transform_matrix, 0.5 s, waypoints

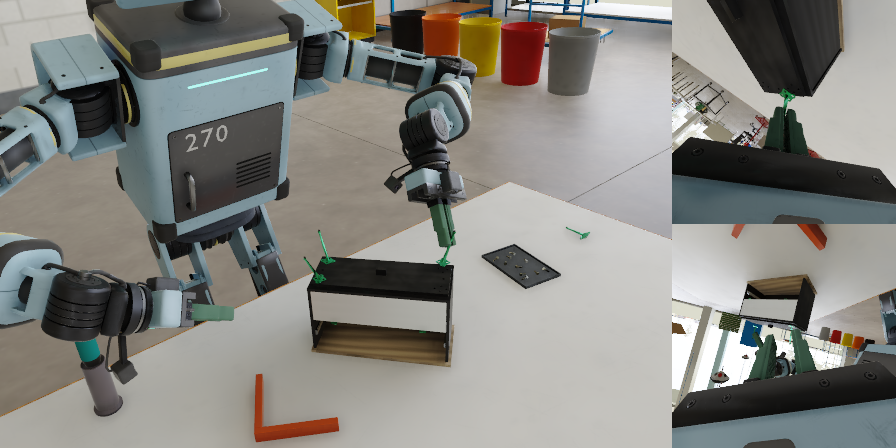R 466 -235 204, 1 86 -50, -88 -23 -42, 22. L 547 169 200, 61 -34 -72, 0 91 -42, 4. Base. Camera 1137 -484 716, -72 51 -48, 61 79 -7
right matrix: 0.481 -0.877 0.012 0.466 -0.447 -0.234 0.863 -0.235 -0.754 -0.420 -0.505 0.204; gripper: 0.022
left matrix: -0.795 0.001 0.606 0.547 -0.255 0.907 -0.337 0.169 -0.550 -0.422 -0.721 0.200; gripper: 0.004
base: 0.000 0.000 0.000

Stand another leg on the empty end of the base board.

right matrix: 0.481 -0.877 0.012 0.466 -0.447 -0.234 0.863 -0.235 -0.754 -0.420 -0.504 0.203
left matrix: -0.796 0.001 0.606 0.546 -0.255 0.907 -0.337 0.170 -0.549 -0.422 -0.721 0.192; gripper: 0.000
